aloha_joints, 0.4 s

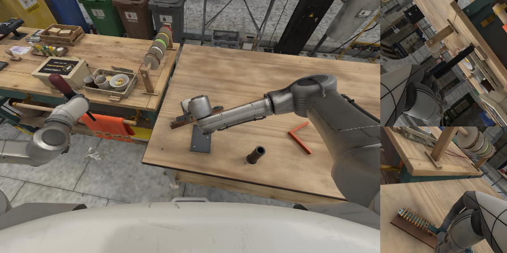R joints 64 32 -99 105 18 -61 93, 578 18 34, 0 0 -100, 94 35 0, 0, tips 18 41 122, 19 61 123, 7 48 69, -11 46 62. L joints 64 91 -122 129 -48 -76 49, 520 454 254, 70 71 -9, -70 71 12, 0, tips 23 -69 112, 22 -45 68, 6 -43 69, -10 -41 63. Torso joints 756. Base. Head 0 58. Camera 124 2 680, 53 0 -85, 0 -100 0
[1.110, 1.596, -2.138, 2.259, -0.834, -1.325, 0.847, 0.00, 0.023, -0.069, 0.112, 0.022, -0.045, 0.068, 0.006, -0.043, 0.069, -0.010, -0.041, 0.063, 1.115, 0.565, -1.725, 1.837, 0.322, -1.064, 1.629, 0.00, 0.018, 0.041, 0.122, 0.019, 0.061, 0.123, 0.007, 0.048, 0.069, -0.011, 0.046, 0.062, 0.756, 0.000, 0.000, 0.000, 0.000, 1.013]

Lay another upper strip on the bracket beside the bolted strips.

[1.112, 1.599, -2.137, 2.262, -0.831, -1.319, 0.849, 0.00, 0.024, -0.071, 0.111, 0.022, -0.045, 0.067, 0.005, -0.051, 0.065, -0.010, -0.043, 0.061, 1.115, 0.568, -1.725, 1.836, 0.324, -1.061, 1.627, 0.00, 0.016, 0.046, 0.120, 0.020, 0.056, 0.122, 0.007, 0.048, 0.070, -0.011, 0.045, 0.062, 0.756, 0.000, 0.000, 0.000, 0.000, 1.013]
